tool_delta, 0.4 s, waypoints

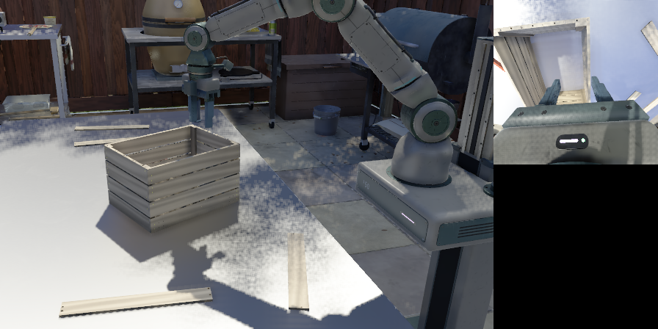R -118 397 1301, -1 100 -1, 66 0 -75, 60. Base. Camera 662, 1 37 93, 100 -2 0

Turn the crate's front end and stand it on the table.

R486511514500500499484
